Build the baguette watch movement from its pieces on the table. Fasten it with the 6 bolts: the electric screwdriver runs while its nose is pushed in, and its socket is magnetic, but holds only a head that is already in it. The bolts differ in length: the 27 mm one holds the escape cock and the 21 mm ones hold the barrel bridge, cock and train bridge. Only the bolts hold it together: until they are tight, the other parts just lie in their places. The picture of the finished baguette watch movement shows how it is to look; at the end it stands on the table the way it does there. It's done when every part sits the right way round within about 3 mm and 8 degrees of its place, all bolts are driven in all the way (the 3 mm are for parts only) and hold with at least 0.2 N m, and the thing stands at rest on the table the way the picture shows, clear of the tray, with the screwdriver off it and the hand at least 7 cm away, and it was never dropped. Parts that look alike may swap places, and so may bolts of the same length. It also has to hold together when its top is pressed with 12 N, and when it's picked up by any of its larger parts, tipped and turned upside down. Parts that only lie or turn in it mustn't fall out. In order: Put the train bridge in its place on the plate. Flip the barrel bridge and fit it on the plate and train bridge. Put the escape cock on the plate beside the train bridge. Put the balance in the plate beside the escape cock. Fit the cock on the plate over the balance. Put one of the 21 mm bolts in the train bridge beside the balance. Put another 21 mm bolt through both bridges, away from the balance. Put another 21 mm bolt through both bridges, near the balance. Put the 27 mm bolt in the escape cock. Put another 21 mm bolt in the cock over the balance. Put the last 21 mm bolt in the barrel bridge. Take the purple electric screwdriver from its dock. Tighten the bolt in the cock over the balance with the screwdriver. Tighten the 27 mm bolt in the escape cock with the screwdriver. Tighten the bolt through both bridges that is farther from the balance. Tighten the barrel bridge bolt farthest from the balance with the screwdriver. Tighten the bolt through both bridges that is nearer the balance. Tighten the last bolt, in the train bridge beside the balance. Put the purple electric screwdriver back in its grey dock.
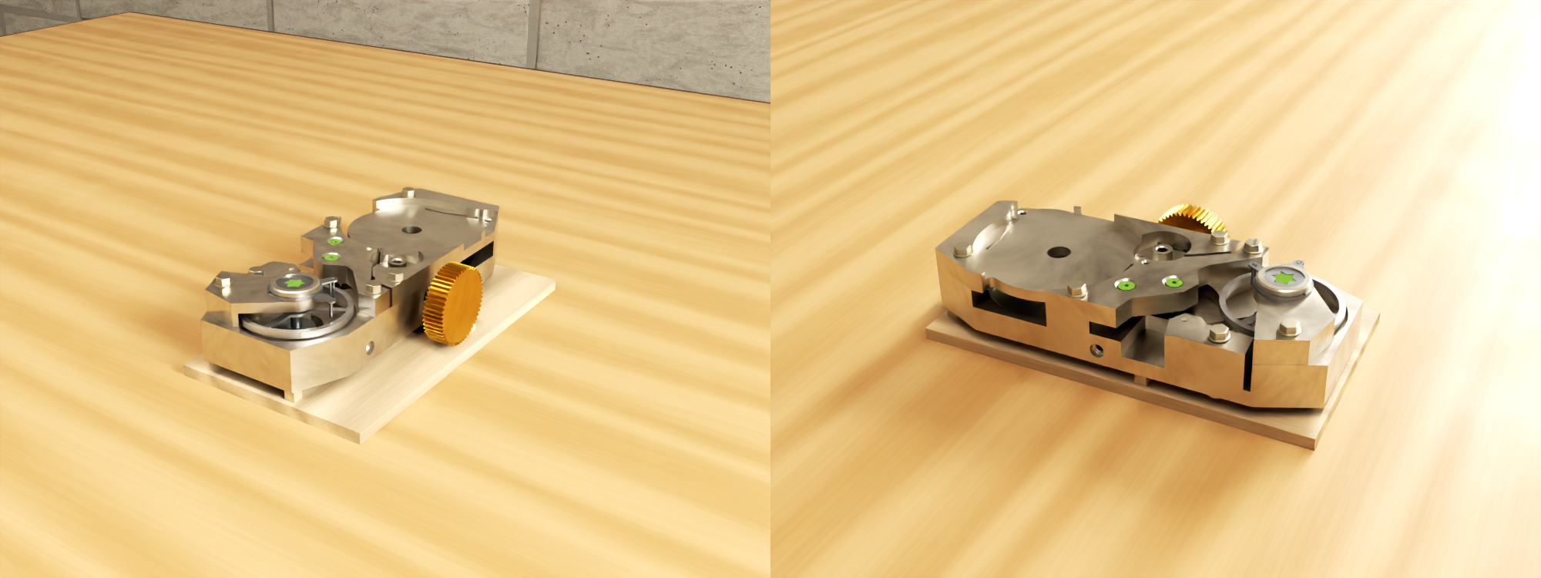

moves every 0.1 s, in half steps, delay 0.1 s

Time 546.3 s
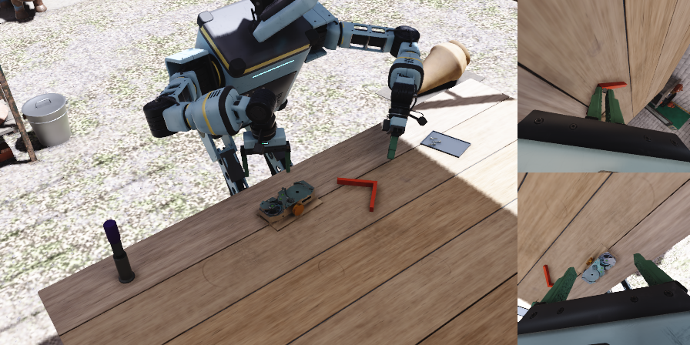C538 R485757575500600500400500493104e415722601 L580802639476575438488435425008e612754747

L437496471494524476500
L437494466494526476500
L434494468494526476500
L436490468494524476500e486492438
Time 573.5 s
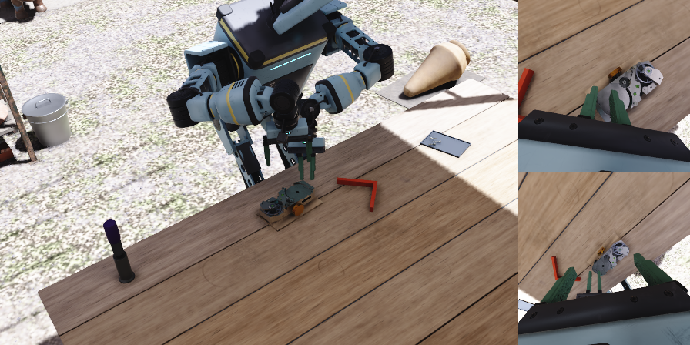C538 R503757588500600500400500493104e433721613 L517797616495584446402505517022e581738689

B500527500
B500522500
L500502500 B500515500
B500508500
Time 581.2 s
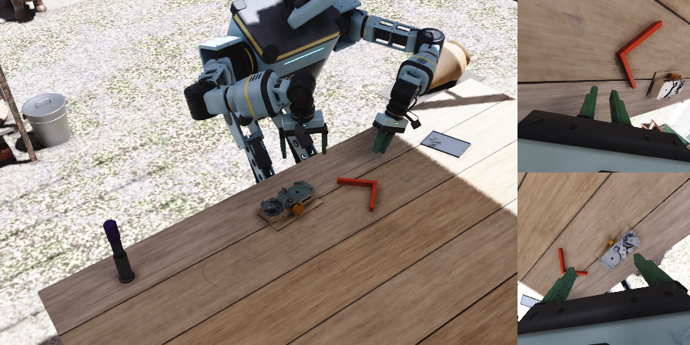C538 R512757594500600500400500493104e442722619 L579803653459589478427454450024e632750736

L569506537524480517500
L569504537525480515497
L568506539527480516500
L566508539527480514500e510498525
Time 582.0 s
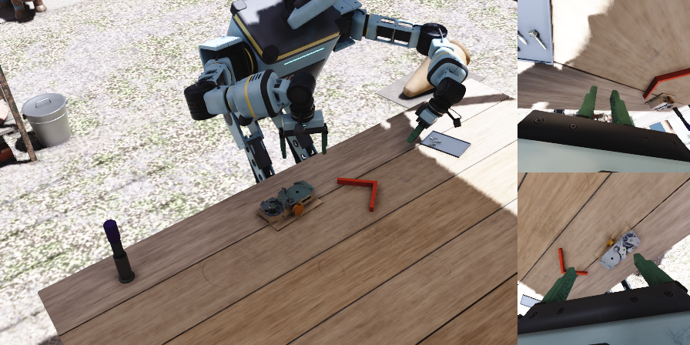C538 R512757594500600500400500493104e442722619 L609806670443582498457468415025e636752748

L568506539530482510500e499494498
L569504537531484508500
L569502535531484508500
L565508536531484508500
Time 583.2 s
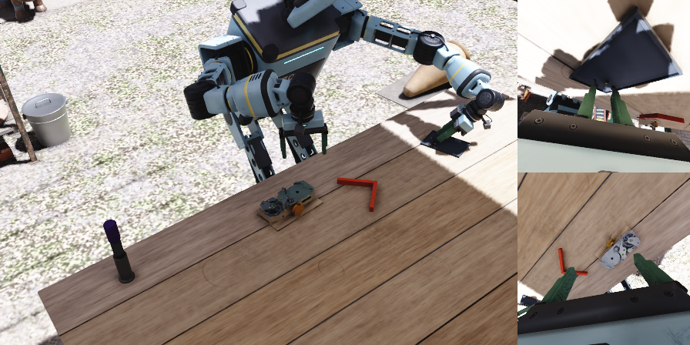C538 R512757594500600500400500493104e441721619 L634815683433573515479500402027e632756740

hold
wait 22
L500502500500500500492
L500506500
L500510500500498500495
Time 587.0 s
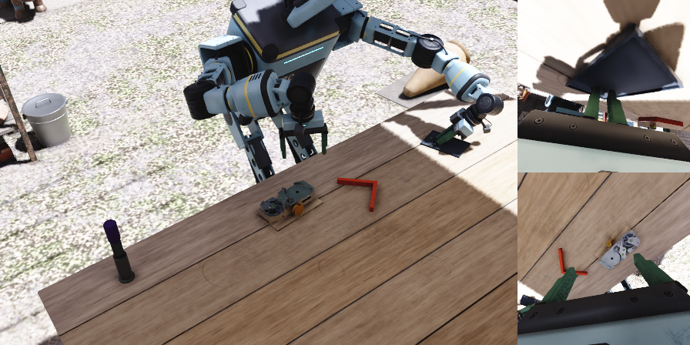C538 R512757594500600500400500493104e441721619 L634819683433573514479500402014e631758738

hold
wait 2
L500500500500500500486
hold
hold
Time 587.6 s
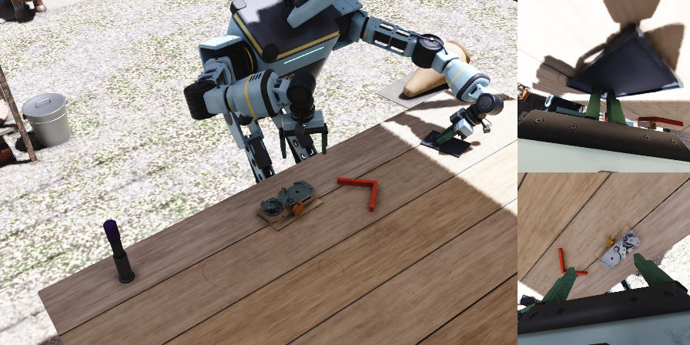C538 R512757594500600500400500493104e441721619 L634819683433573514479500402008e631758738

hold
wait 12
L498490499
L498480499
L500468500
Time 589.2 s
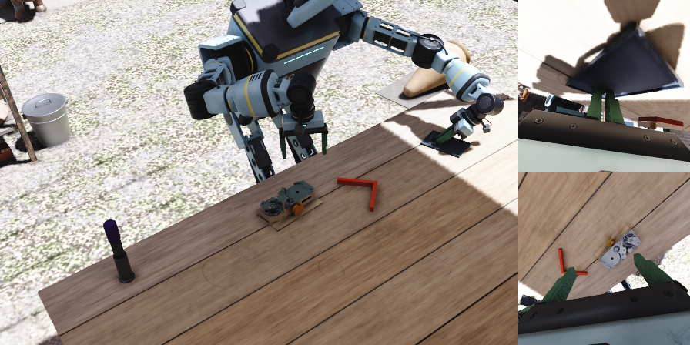C538 R512757594500600500400500493104e441721619 L634817683433573514479500402008e631757739

L500462500
L500464500
L500474500
L500486500
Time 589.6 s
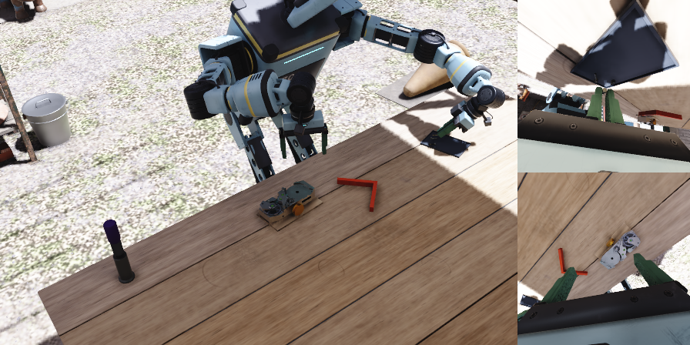C538 R512757594500600500400500493104e441721619 L634810683433573514480500402008e633754741

hold
hold
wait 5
B500499500
B500495500
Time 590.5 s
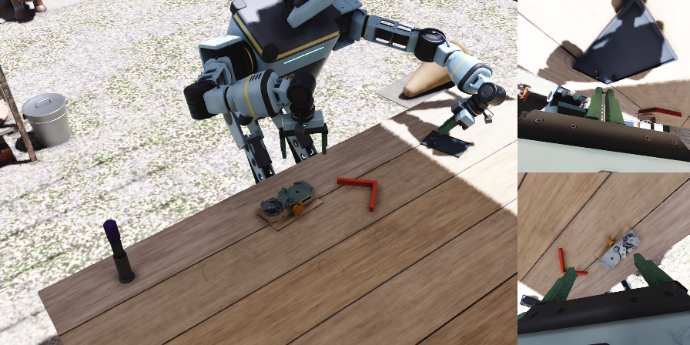C538 R512757594500600500400500493104e441721619 L634809683433573514480500402008e633754741

B500490500
B500485500
B500480500
B500475500
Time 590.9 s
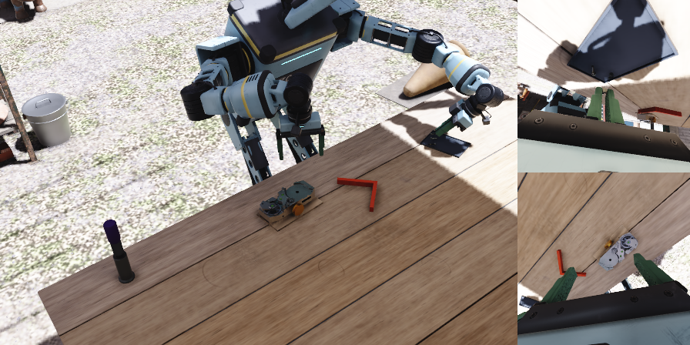C538 R508757591500600500400500493104e436721616 L630809680433573514480500402008e628754738

B499471500
B499468500
B500466500
B500465500
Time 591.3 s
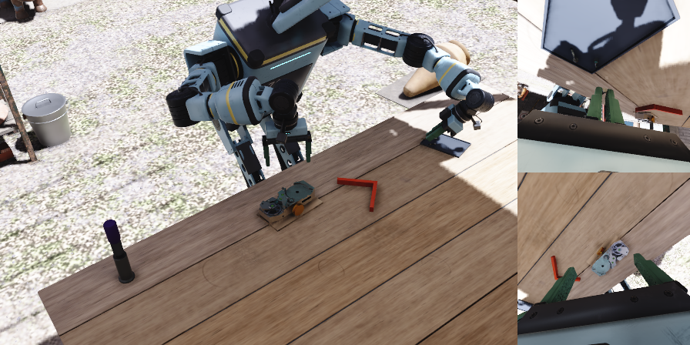C538 R496757584500600500400500493104e425721608 L619809673433573514479500402008e616754730

B500464500
B499465500
L500500500 B499467500
B500469500
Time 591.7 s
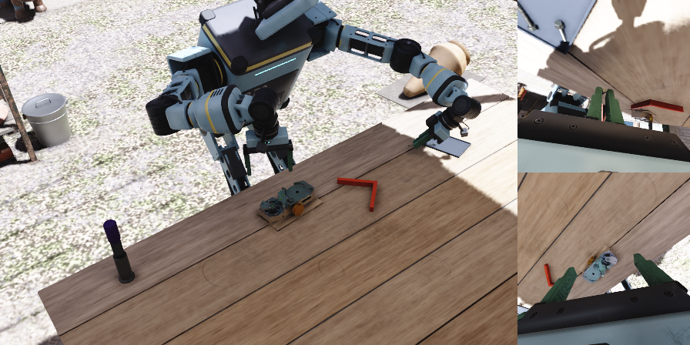C538 R483757575500600500400500493104e412721599 L606809664433573514479500402008e603754721

B500471500
B500475500
B500479500
B500484500
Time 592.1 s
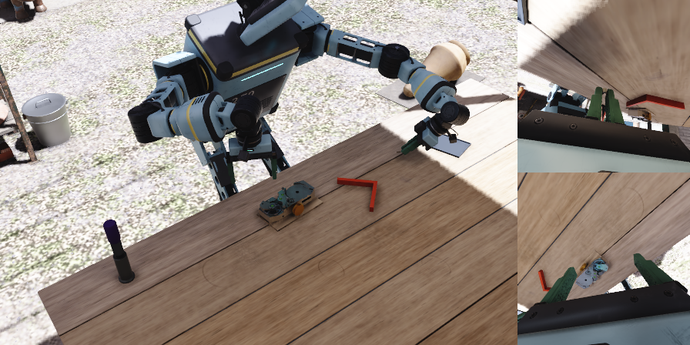C538 R473757568500600500400500493104e402721593 L596809657433573514479500402008e594754715

B500490500
B500496500
hold
hold
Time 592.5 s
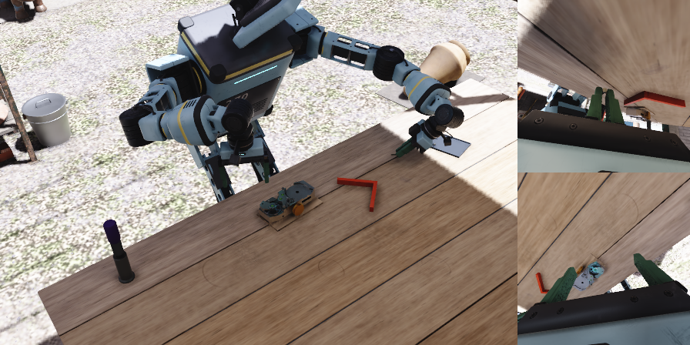C538 R470757565500600500400500493104e400721591 L592809655433573514479500402008e592754713

hold
hold
hold
hold
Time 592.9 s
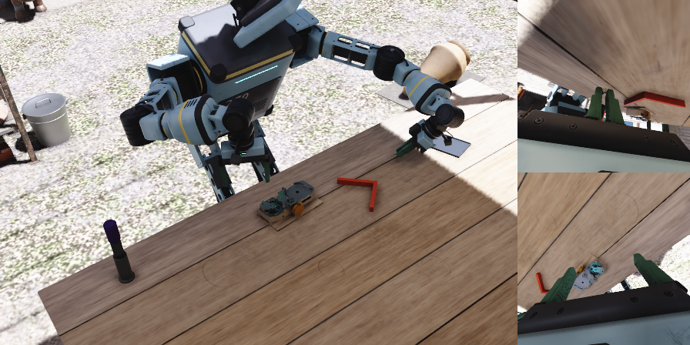C538 R470757566500600500400500493104e400721591 L593809655433573514480500402008e592754713

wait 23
L498500499
L488498497494504500500
L475496491487508501500
L460496485479514501500
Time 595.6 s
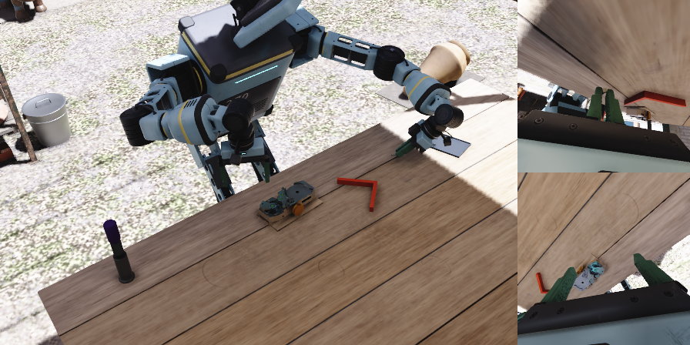C538 R470757566500600500400500493104e400721591 L591809654433573513477497403008e592754715

L452496479473518501500
L446494477470518502500
L444492477470518502500
L444494477471520500500
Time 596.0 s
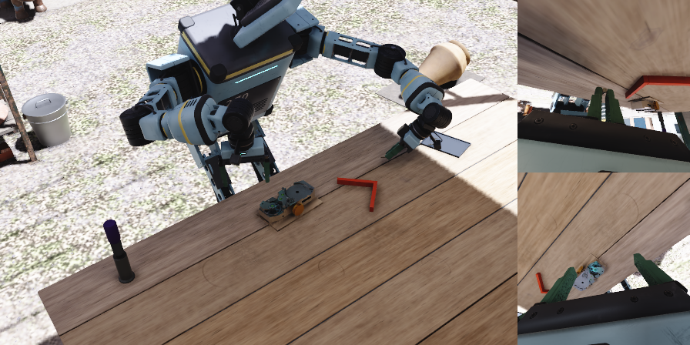C538 R470757566500600500400500493104e400721591 L580808650434575507465478409008e594755720

L446494477471520498500e502500507
L446492477471520498500
L447492475471520498500
L444494477471520498500
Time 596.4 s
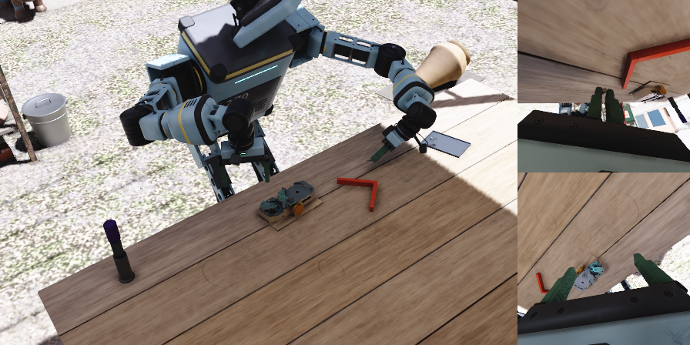C538 R470757566500600500400500493104e400721591 L568806645436577501451460423008e594756721

L442494476471520498500
L444494477471520498500
L446492477472520497500
L446492477471520494500e498500491
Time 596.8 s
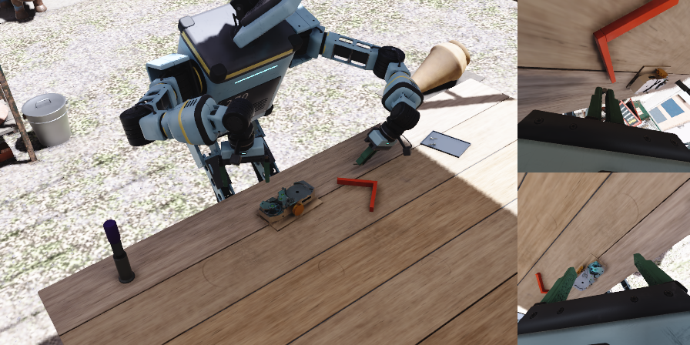C538 R470757566500600500400500493104e400721591 L555805639437577494440446442008e593758720

L444494477471522494500
L446494479472522495500
L446492479472520495500
L446492479473520493500
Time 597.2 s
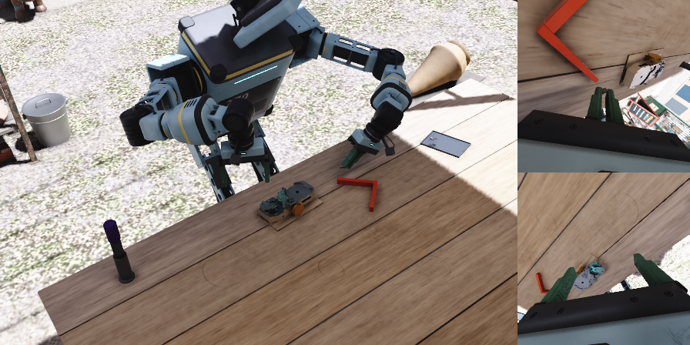C538 R470757566500600500400500493104e400721591 L543803634439578487429438466008e592759717

L444492479473520493500
L444492477473520493500
L447492475473520493500e490500475
L447492475473520491500
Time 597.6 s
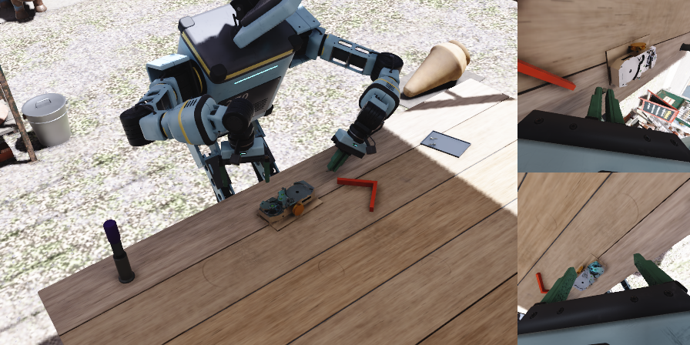C538 R470757566500600500400500493104e400721591 L531801629441578480422438491008e590760712

L446494477474520489500
L446492477472522488500
L446490477472522488500
L446490477474520489500
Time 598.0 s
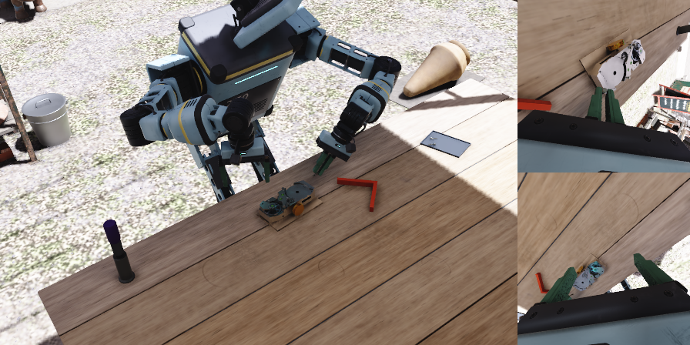C538 R470757566500600500400500493104e400721591 L519800624443578474418446516008e586761705

L446492477474520489500
L446494477475520487500e480494468
L444494477475520487500
L446492477475520487500
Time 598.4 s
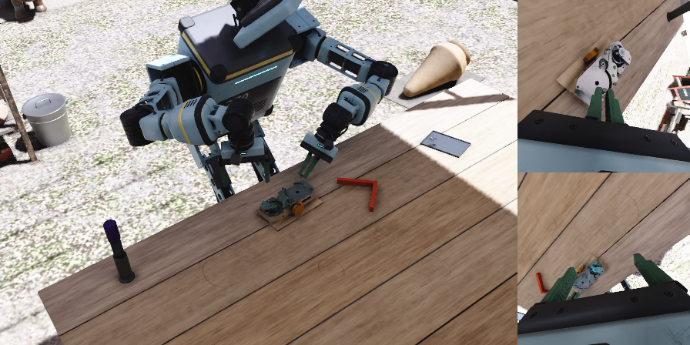C538 R470757566500600500400500493104e400721591 L507798619446578467417459539008e582760698

L446494477475520485500
L446494477475520485500
L446496477477520485500
L449494476476520483500e469488463
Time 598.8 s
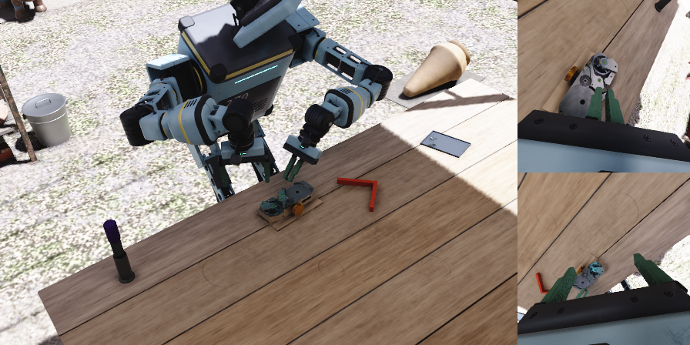C538 R470757566500600500400500493104e400721591 L495797614449577461421478558008e575760690

L448496478476520483500
L455510482481516487500
L466526487486512490500
L483530495
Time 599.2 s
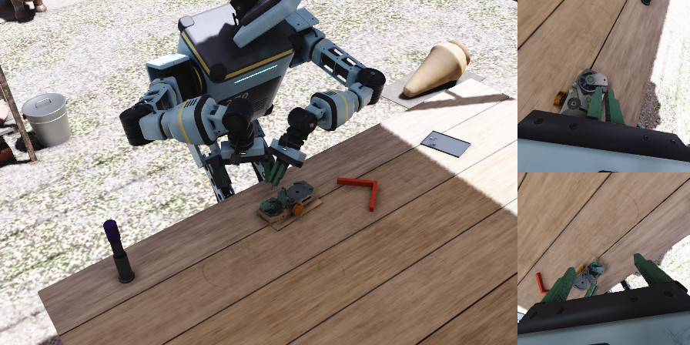C538 R470757566500600500400500493104e400721591 L484798609452576455429496570008e569760683

L496528501498502499500
L499520502
L500512500
L498508499
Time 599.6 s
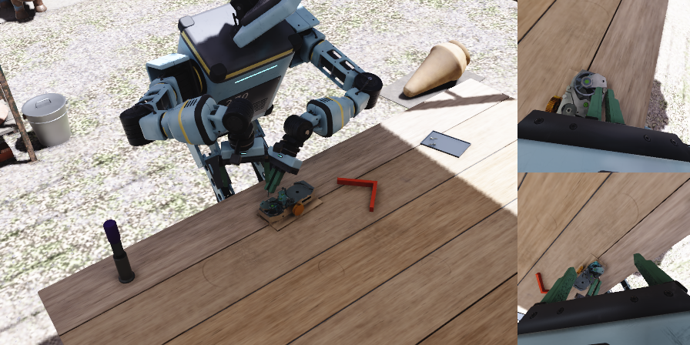C538 R470757566500600500400500493104e400721591 L483803609452575455430499572008e568763684

L498506499
hold
hold
L499500502
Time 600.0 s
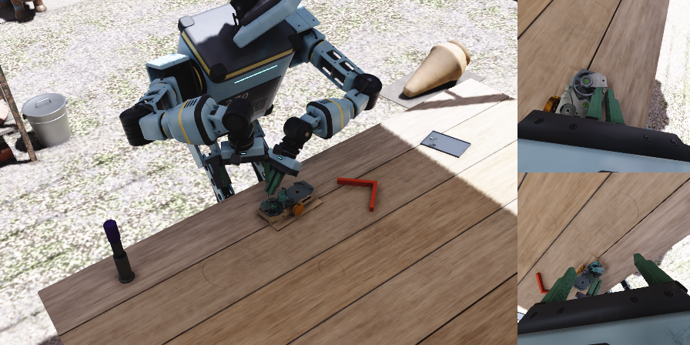C538 R470757566500600500400500493104e400721591 L483804609452575455430499571008e568763684

hold
hold
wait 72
L500502500498500499500
L501504498496500499500
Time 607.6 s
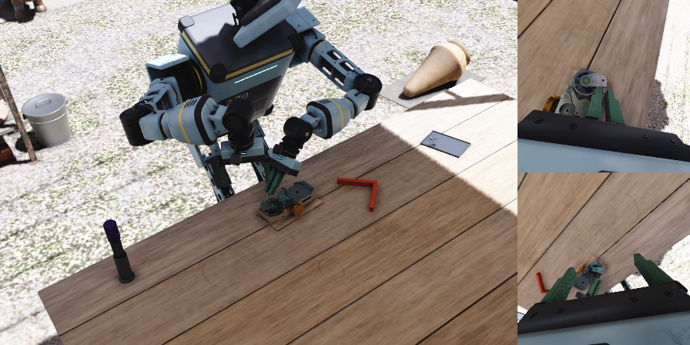C538 R470757566500600500400500493104e400721591 L482804609452575454430499571008e568763684

L501506498
L502506501496500499500
L502506501
L500506500498500499500
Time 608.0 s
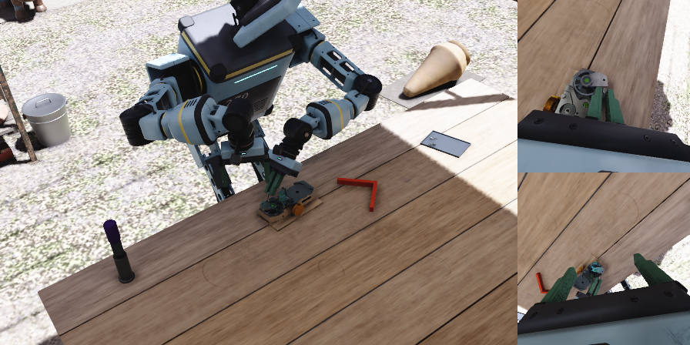C538 R470757566500600500400500493104e400721591 L483806609453574452430501571008e568764685

L501506498498500499500
hold
L502502501
hold
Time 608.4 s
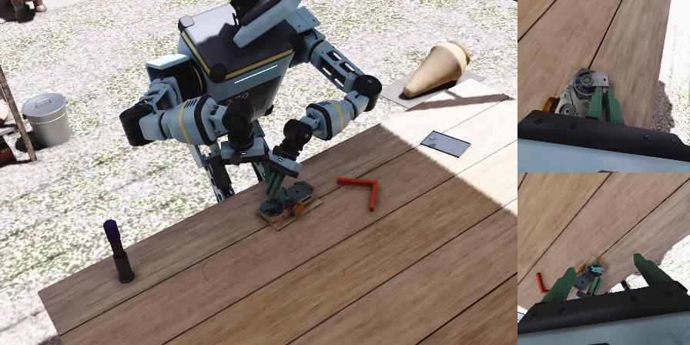C538 R470757566500600500400500493104e400721591 L483806609453574452430502571008e568765685

L500502500
L499502502
hold
L498500499
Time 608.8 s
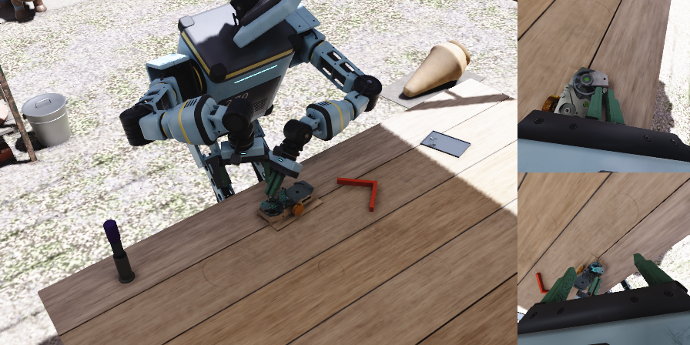C538 R470757566500600500400500493104e400721591 L483807609453574452430502571008e568765685

L499500498
hold
hold
L502502499
L502504501
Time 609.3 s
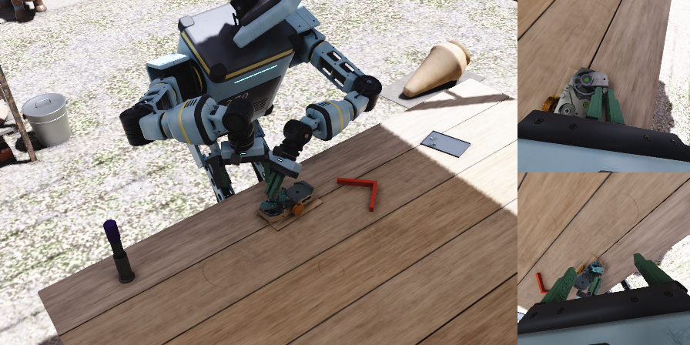C538 R470757566500600500400500493104e400721591 L483807609453574452430502572008e568765685

L502506501e502496499
L500506500
L500504500
L500506500
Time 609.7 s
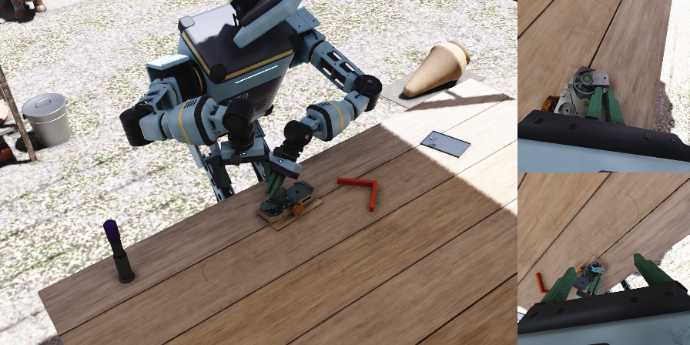C538 R470757566500600500400500493104e400721591 L483808609453574452430502571008e568765685

L500508500
L500510500
L500508500
L500504500
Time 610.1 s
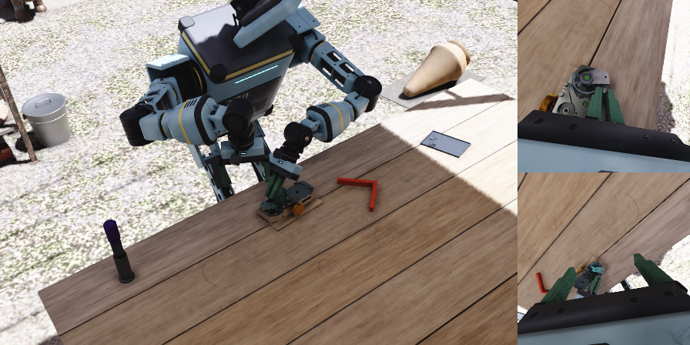C538 R470757566500600500400500493104e400721591 L483810609453574452430502571008e568766685

L500502500
hold
hold
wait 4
L500500500500500500515
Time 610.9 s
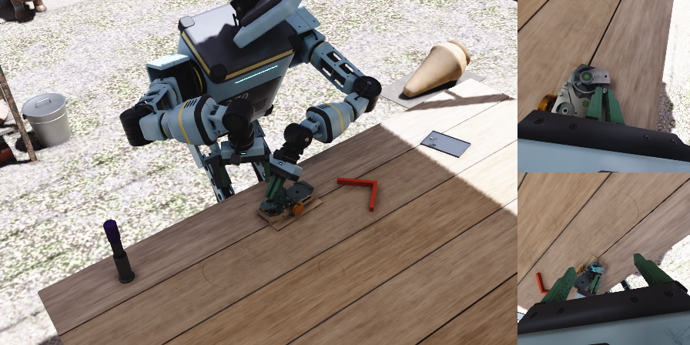C538 R470757566500600500400500493104e400721591 L483810609453574452430502571008e568766685

L500500500500500500506
hold
hold
hold
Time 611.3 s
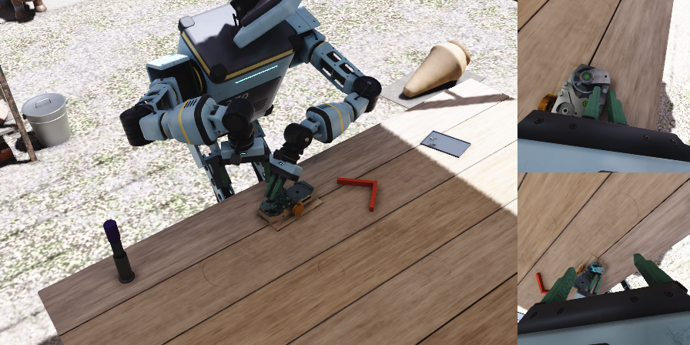C538 R470757566500600500400500493104e400721591 L483810609453574452430502571014e568766685

hold
L501494502
L505484505
L509472506500500500505
